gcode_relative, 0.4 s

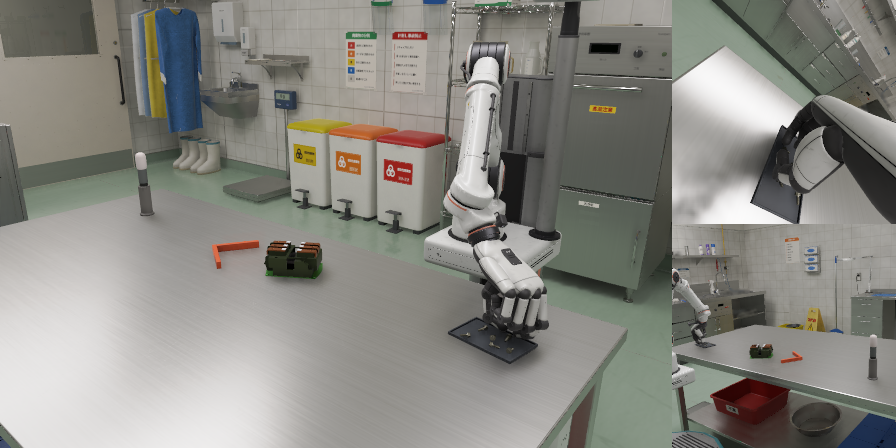R 543 322 9, 14 -2 -99, 17 99 0, 1, tips 24 50 155, 26 84 157, 9 61 105, -14 57 94, -30 56 85. Base. Camera 1534 720 598, -72 -62 -33, -65 76 -1

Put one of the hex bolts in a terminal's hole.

G91 G1 X0.8 Y4.2 Z-2.8 A0.0 B0.0 C0.0 S0.9
